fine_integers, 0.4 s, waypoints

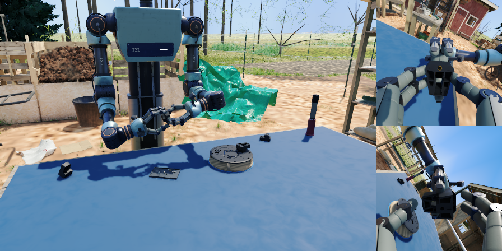R 395 -7 958, 0 96 26, 37 -24 89, 71, tips 0 -45 145, 12 43 147, -12 44 146. L 397 12 964, -1 -97 -25, -93 -9 36, 32, tips 0 24 145, 12 -26 146, -12 -23 146. Base. Camera 1447 -263 1289, -90 31 -32, 33 94 0
39460,-723,95762,-3358,-17110,-22407,7145,0,-4496,14517,1151,4349,14658,-1152,4368,14645,39718,1157,96412,15783,-10755,8197,3164,0,2440,14478,1152,-2565,14590,-1152,-2303,14600,0,0,0

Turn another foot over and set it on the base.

39232,-6756,94369,-5510,-17212,-21590,4675,0,-2756,14318,1151,3052,14559,-1151,3072,14546,39887,3214,95428,16698,-10669,7489,1670,0,93,13539,1152,-565,13990,-1151,-592,14067,5,-24,0
